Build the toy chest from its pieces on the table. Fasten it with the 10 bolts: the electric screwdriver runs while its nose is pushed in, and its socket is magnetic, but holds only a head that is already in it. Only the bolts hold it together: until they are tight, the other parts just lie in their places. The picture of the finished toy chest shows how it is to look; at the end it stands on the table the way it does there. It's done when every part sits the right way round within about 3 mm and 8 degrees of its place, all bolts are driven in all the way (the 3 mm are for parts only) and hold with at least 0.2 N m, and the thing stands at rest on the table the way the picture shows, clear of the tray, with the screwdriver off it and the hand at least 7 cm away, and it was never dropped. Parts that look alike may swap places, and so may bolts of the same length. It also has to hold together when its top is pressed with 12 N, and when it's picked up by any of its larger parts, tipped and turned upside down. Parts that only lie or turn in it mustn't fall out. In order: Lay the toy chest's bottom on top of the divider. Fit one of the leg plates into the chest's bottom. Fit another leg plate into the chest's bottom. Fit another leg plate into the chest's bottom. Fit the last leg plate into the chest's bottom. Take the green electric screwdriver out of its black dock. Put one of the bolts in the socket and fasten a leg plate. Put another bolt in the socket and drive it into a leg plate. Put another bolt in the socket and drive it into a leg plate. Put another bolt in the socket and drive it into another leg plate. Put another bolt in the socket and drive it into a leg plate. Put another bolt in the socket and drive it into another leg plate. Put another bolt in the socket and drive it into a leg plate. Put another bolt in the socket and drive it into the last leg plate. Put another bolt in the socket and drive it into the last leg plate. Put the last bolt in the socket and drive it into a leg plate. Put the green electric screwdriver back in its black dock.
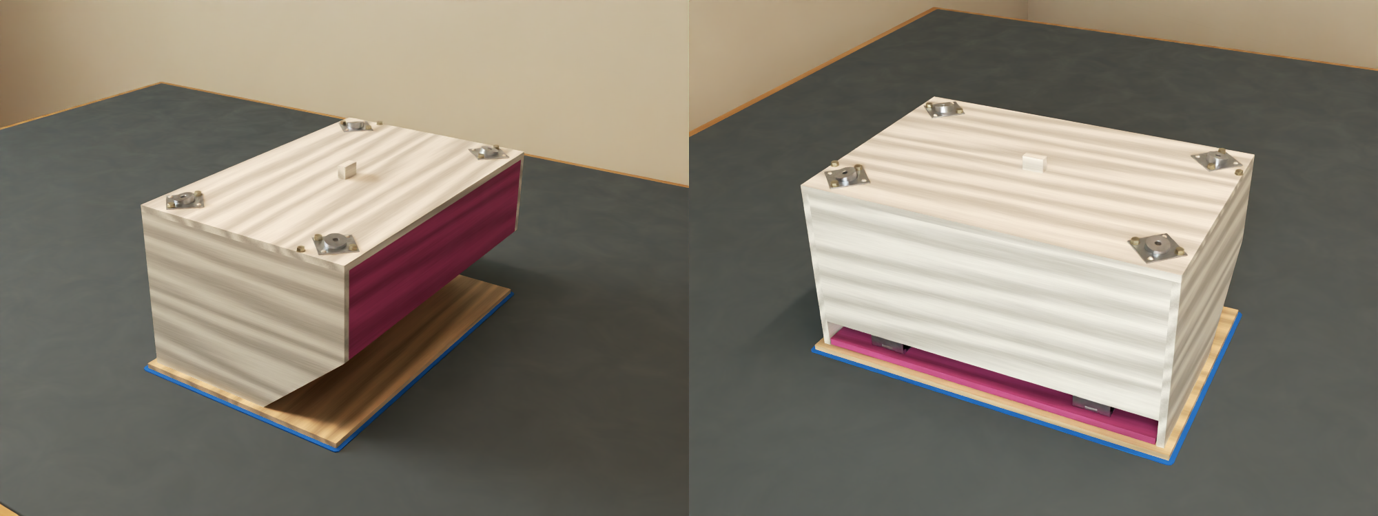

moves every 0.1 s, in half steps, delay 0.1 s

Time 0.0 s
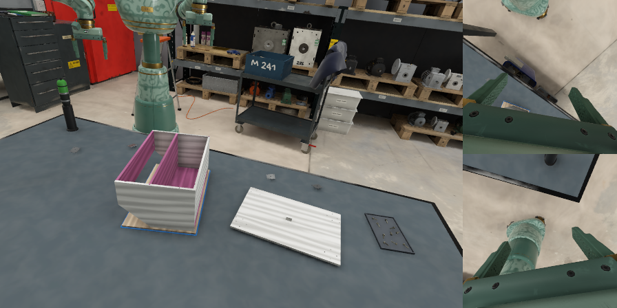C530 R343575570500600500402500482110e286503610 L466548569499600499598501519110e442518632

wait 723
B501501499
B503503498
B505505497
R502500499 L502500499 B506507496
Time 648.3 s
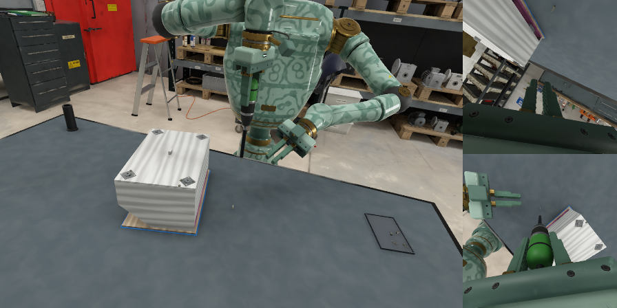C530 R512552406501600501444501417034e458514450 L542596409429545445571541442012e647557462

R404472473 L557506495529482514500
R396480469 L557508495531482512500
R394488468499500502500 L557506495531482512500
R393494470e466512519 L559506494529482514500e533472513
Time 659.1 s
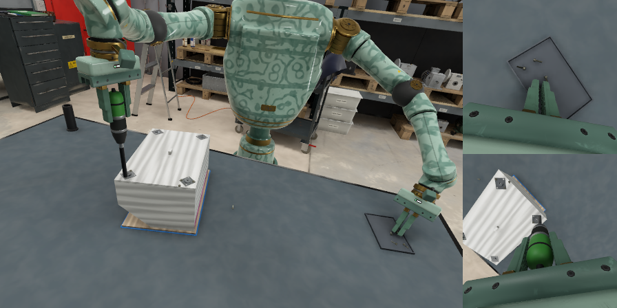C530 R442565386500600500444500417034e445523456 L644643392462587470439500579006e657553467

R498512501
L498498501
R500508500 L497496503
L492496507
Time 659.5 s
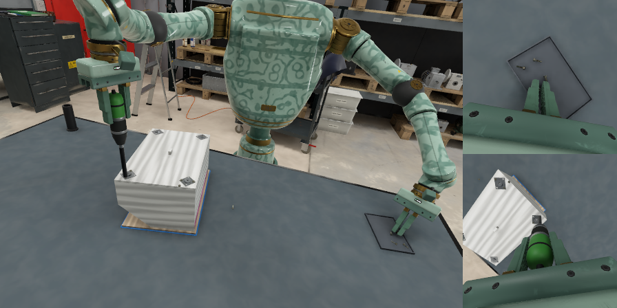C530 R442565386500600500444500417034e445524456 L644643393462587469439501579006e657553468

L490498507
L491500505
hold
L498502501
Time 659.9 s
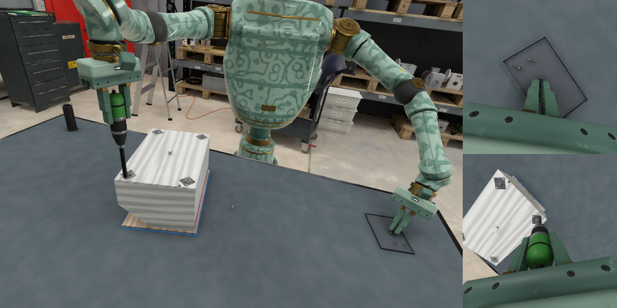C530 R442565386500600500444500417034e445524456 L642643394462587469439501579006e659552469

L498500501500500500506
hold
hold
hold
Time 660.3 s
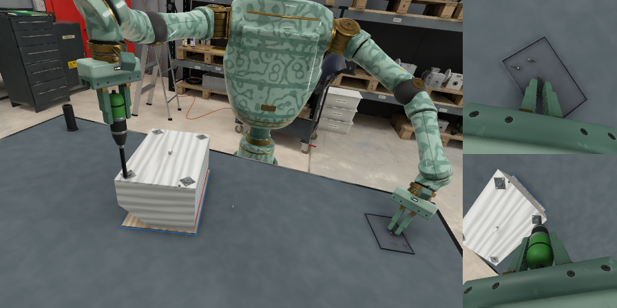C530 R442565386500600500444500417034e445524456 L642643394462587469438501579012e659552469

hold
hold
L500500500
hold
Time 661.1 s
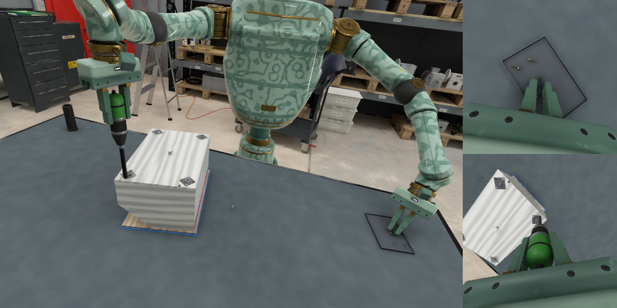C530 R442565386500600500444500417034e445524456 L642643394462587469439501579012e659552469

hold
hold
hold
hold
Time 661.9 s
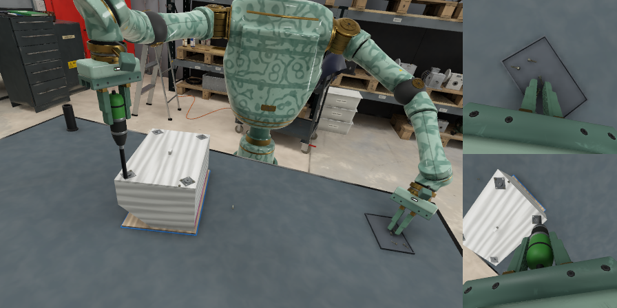C530 R442566386500600500444500417034e445524456 L642643394462587469439501579012e659552469

hold
hold
hold
hold
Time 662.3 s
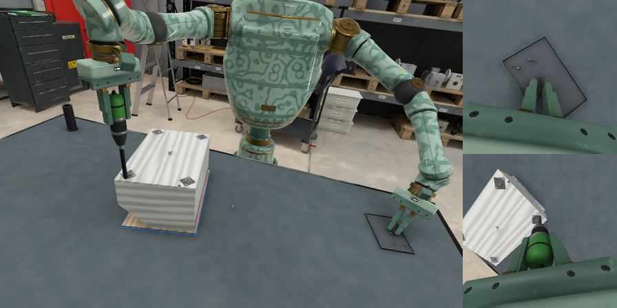C530 R442566386500600500444500417034e445524456 L642643394462587469439501579012e659552469

hold
hold
hold
hold
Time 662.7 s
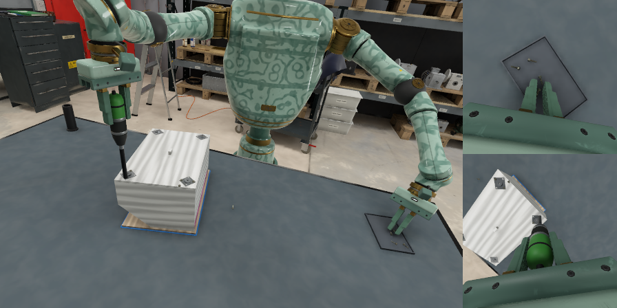C530 R442566386500600500444500417034e445524456 L642643394462587469439501579012e659552469

hold
hold
hold
hold
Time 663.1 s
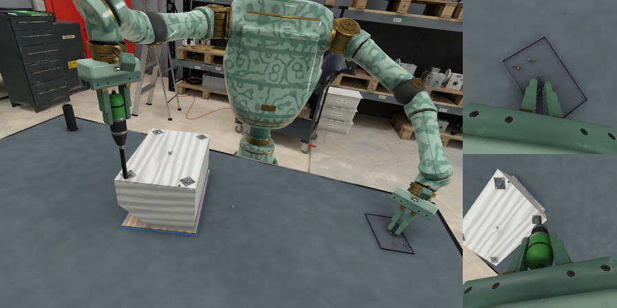C530 R442566386500600500444500417034e445524456 L642643394462587469439501579012e659552469

hold
hold
hold
hold
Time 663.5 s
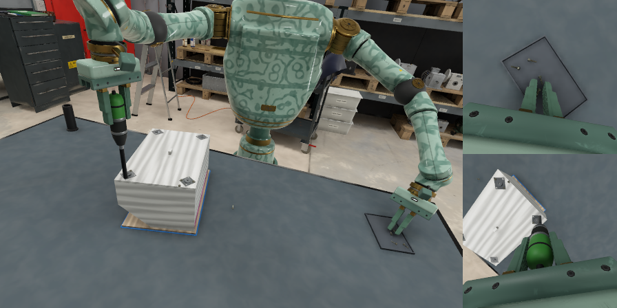C530 R442566386500600500444500417034e445524456 L642643394462587469439501579012e659552469

hold
hold
hold
hold
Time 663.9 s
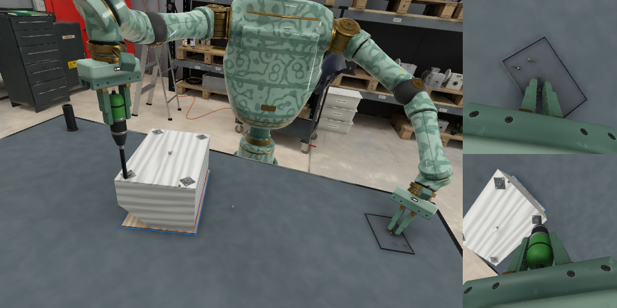C530 R442566386500600500444500417034e445524456 L642643394462587469439501579012e659552469

hold
hold
hold
hold
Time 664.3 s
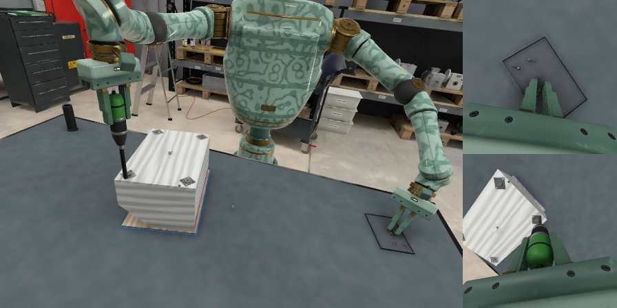C530 R442566386500600500444500417034e445524456 L642643394462587469439501579012e659552469

R500506500 L500492500
R500508500 L500484500499502498500
L500484500494510495500
L498492501491522490500
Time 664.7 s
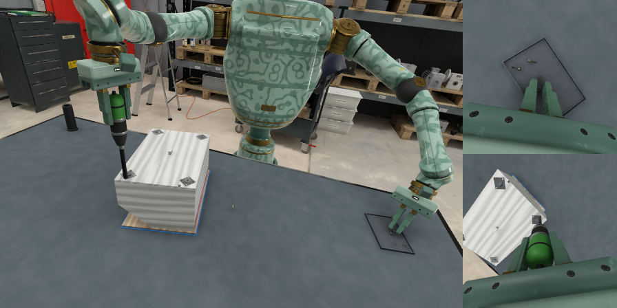C530 R442566386500600500444500417034e445524456 L642641394462587469441503581012e660550469

L498496499489530485500
R498508501 L499498498486532483500
L499498498486532483500
L499498498489532485500
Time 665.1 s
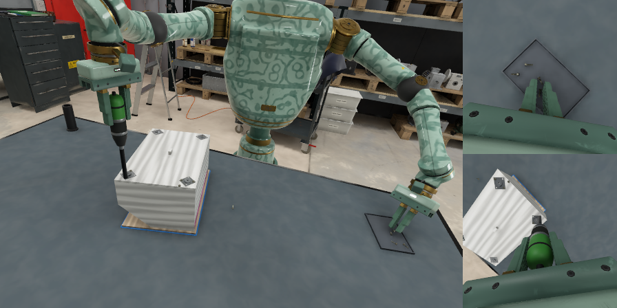C530 R442566386500600500444500417034e445524456 L642640394465589469462517591012e661550470

L497498497489534485500
L497498497489534485500
L498498499487534485500
L498498499487534485500
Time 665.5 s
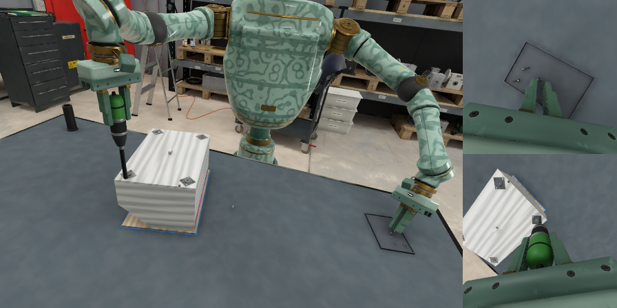C530 R442566386500600500444500417034e445524456 L642640393468590470488528595012e660550469

L498498499489532485500
R500508500 L498498499491532484500
L499498498491534484500
L499498496489534485500
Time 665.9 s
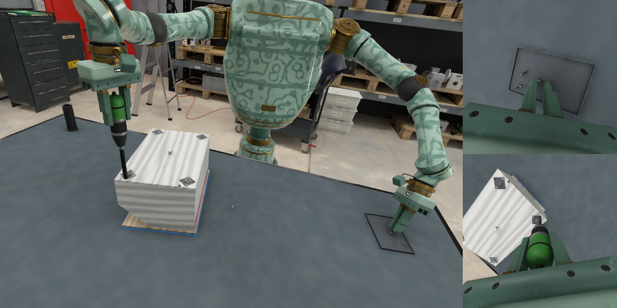C530 R442566386500600500444500417035e445524457 L641640392471591471515535593012e660550469

L497500497489534485500
L498500499491534484500
L498498499491534484500
L497498497491534486500
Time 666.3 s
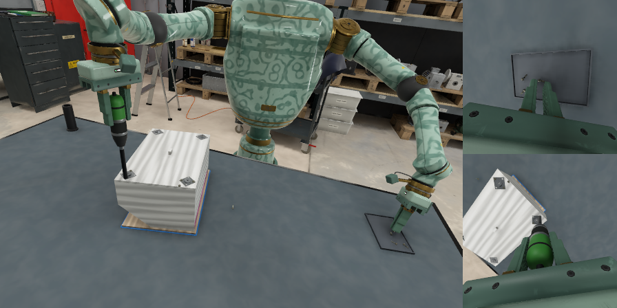C530 R442566386500600500444500417035e445524457 L640639392474592471542538582012e660550469

L497498497491534486500
L497500497491534484500
L499500496493534483500
L498500499493534485500
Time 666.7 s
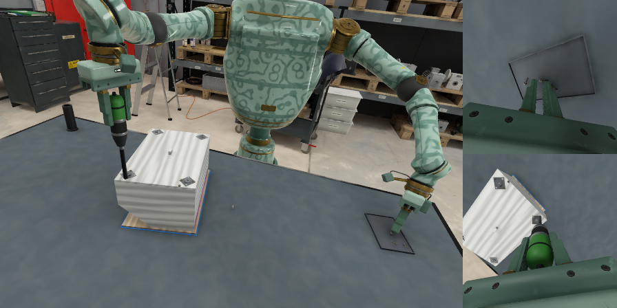C530 R442566386500600500444500417035e445524456 L640639391477593471565536566012e659550468

L498498499493534485500
L499498498493534485500
L497498497493534485500e496494493
L498500499493534485500
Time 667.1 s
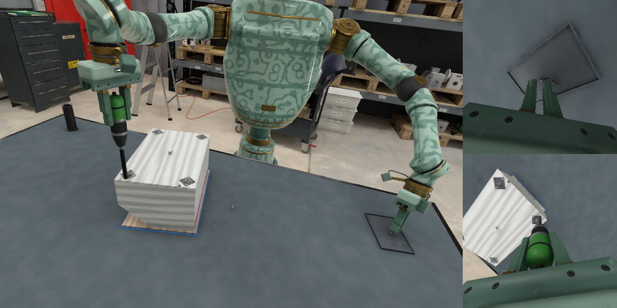C530 R442566386500600500444500417035e445524457 L639639391480594472583531545012e659549467

R498502501 L498500499493536485500
R500494500 L499500498495536485500
R500486500 L499500496496536487500
R501478502 L497498497494534487500
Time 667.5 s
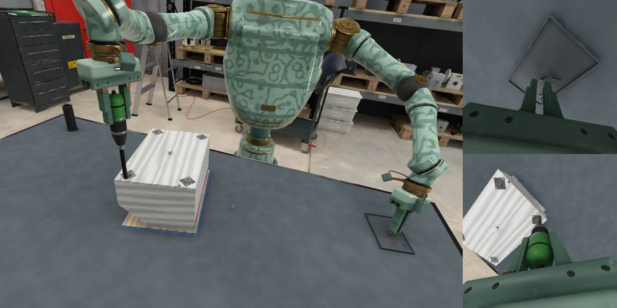C530 R442565385500600501444501417035e445524456 L639639390483595474596522517012e658549466

R499460502 L498498501494534487500
R501452504 L501498502495536485500
R501460502 L498500499495536485500
R500474500 L497500497496536487500
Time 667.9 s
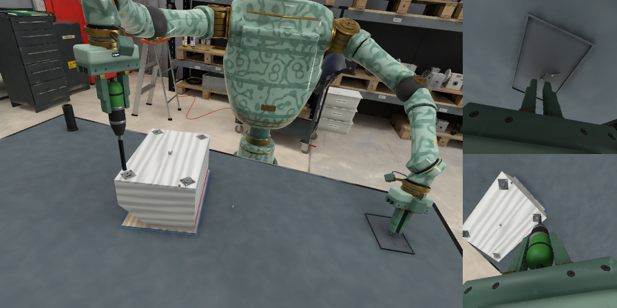C530 R442557386500600500444500417035e446519456 L638639390486596474599512490012e657550465

R500484500 L499500498498534486500
R502490501 L500498500498534486500
R501492504 L500498500496530489500
R501492502 L498500499497524490500
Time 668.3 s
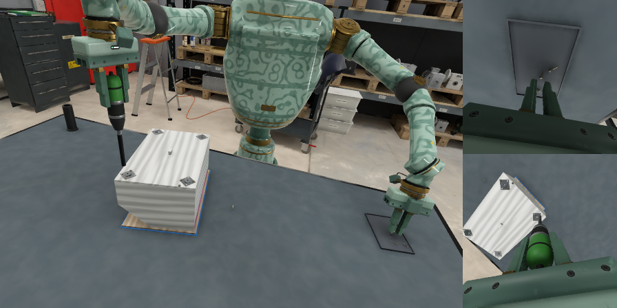C530 R442555386500600500444500417035e446518456 L638639390489596475595503469012e656550465

L498500501498514494500
hold
hold
hold
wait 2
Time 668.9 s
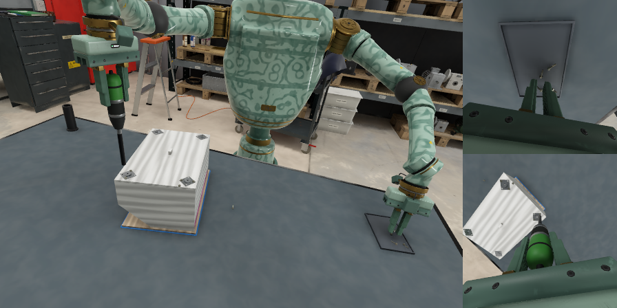C530 R442555386500600500444500417035e446518455 L637639390490596475593501463012e656550465

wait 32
L501500502
L501506502e494498494
L501512502
L500514500
L501514502
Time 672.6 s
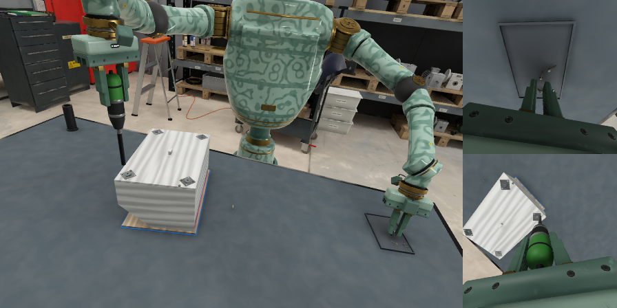C530 R442555386500600500444500417035e446518456 L637641390489596475593501463012e654550464

L500510500
L500508500
L501504502
hold
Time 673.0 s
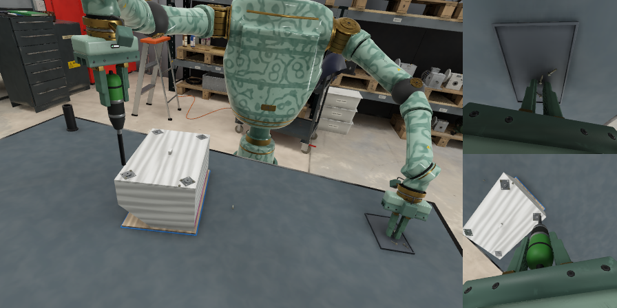C530 R442555386500600500444500417035e446518456 L637643389489596475593501463012e653552463

hold
hold
L501500502500500500495
hold
hold
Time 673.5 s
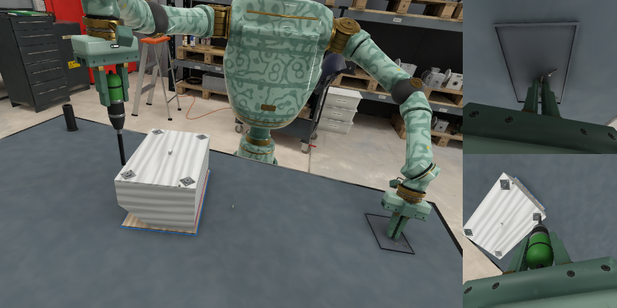C530 R442555386500600500444500417035e446518456 L637643390489596475593501463007e653552464

hold
L501500502500500500497
hold
hold
L500500500
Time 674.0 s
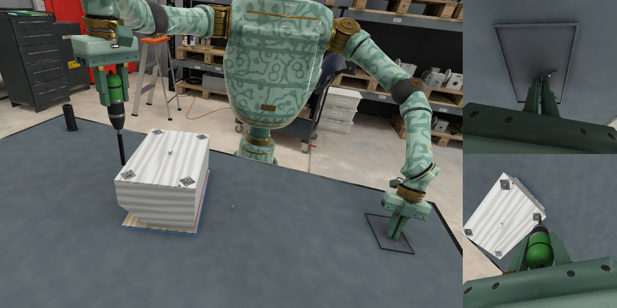C530 R442555386500600500444500417035e446518456 L637643390489596475593501463006e653552464

L499498498
L496496495
L493496490
L495498491
L496500495
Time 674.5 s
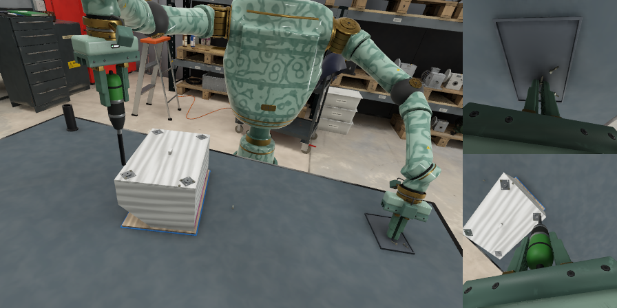C530 R442555386500600500444500417035e446518456 L636643388489596475593501463006e651552462

L498502499
L500500500500500500506
hold
hold
